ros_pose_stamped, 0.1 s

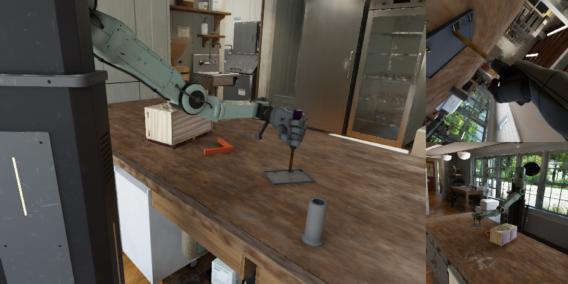R 217 -592 158, -97 25 -4, -24 -97 -5, 0, tips 44 76 123, 27 50 77, 7 48 77, -13 45 71. Base. Camera -622 -312 425, 95 -3 -32, -3 -100 2
pose: {position: {x: 0.2175, y: -0.5918, z: 0.1577}, orientation: {x: -0.717, y: 0.071, z: 0.686, w: 0.104}}
gripper: {position: 0.0000}
thumb: {thumb_x: 0.0442, thumb_y: 0.0762, thumb_z: 0.1234}
index: {index_x: 0.0272, index_y: 0.0498, index_z: 0.0771}
middle: {middle_x: 0.0071, middle_y: 0.0484, middle_z: 0.0773}
ring: {ring_x: -0.0134, ring_y: 0.0453, ring_z: 0.0707}
base: {forward: 0.0000, left: 0.0000, turn_left: 0.000}

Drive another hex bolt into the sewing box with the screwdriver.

pose: {position: {x: 0.2178, y: -0.5924, z: 0.1605}, orientation: {x: -0.716, y: 0.071, z: 0.686, w: 0.105}}
thumb: {thumb_x: 0.0431, thumb_y: 0.0782, thumb_z: 0.1220}
index: {index_x: 0.0282, index_y: 0.0568, index_z: 0.0702}
middle: {middle_x: 0.0070, middle_y: 0.0523, middle_z: 0.0751}
ring: {ring_x: -0.0135, ring_y: 0.0464, ring_z: 0.0693}
